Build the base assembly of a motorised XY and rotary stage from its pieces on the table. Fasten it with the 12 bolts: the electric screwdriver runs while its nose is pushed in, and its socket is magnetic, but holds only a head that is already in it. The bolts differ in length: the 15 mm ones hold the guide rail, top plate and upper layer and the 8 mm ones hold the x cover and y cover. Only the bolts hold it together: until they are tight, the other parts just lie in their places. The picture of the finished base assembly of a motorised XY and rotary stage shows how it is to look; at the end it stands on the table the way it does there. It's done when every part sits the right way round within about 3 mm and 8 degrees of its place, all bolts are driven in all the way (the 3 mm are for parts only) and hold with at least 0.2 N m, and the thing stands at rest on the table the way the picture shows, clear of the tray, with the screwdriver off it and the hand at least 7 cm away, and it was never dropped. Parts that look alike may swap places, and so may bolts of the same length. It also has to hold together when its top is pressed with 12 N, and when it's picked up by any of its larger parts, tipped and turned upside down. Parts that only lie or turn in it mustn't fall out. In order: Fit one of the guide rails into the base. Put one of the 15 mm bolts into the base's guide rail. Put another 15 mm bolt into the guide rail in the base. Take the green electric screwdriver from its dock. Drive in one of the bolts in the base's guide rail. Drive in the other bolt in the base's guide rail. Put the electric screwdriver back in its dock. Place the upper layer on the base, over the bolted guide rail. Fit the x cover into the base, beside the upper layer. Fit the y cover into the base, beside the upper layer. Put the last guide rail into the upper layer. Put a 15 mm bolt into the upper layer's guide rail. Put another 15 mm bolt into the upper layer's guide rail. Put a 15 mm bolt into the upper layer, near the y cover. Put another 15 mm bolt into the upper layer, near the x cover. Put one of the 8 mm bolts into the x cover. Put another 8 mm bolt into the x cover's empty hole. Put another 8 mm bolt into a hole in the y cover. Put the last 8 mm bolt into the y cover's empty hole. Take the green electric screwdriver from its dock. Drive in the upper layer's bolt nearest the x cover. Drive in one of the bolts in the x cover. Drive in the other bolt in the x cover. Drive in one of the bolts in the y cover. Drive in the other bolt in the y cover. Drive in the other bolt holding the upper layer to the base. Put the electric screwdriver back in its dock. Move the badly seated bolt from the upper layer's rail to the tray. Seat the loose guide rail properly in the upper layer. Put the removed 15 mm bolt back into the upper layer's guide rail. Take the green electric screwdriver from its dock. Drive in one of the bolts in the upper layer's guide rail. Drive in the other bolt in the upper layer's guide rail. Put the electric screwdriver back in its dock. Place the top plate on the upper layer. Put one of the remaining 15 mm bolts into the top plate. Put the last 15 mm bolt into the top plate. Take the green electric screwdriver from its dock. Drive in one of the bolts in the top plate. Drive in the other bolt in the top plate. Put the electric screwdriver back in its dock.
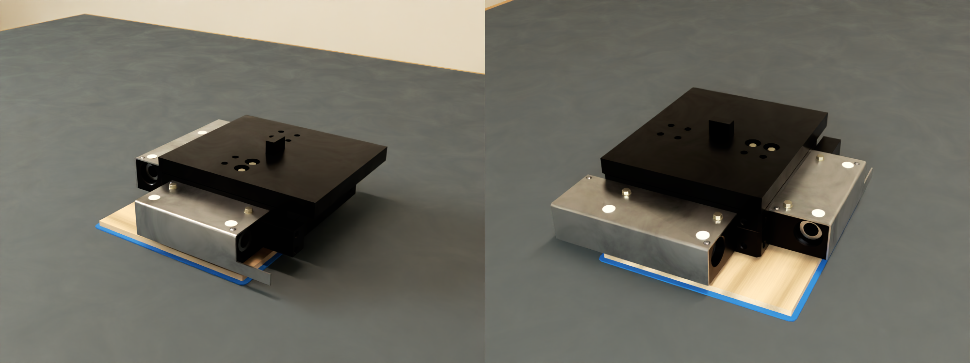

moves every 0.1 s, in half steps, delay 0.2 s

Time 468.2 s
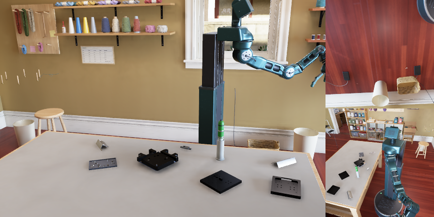C518 R777629749503600500439502579148t500392635i594554638m405555638e707603755

R497500481 B522498415
R495498486500502500500 B523498414
R497500490 B523498412
R496500490500502500500 B523498410
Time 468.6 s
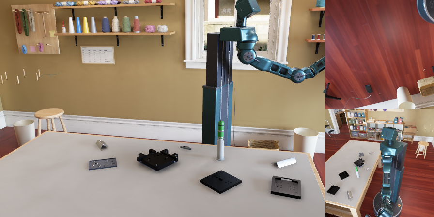C518 R777628701503600499462502592148t500392635i594554638m405555638e711603725

R495500490 B523498409
B524498409
R496500495 B524498409
B524498409
